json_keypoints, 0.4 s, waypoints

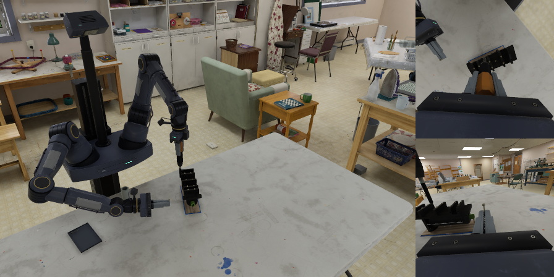R 581 69 128, 43 90 -6, 90 -43 -1, 2. L 469 212 299, -1 0 -100, -58 82 0, 28. Base. Camera 1550 -423 1081, -70 52 -50, 59 81 1
{"right": {"points": [529.7, -38.9, 135.0, 571.0, 74.0, 127.9, 590.6, 64.8, 127.8]}, "left": {"points": [470.2, 212.3, 418.8, 455.7, 231.8, 298.9, 483.2, 192.7, 298.7]}, "base": [0.0, 0.0, 0.000]}

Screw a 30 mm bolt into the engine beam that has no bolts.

{"right": {"points": [529.6, -38.8, 134.8, 571.6, 73.9, 127.8, 589.8, 65.2, 127.7]}, "left": {"points": [522.8, 151.0, 434.8, 521.2, 161.1, 314.8, 523.9, 141.3, 314.8]}}
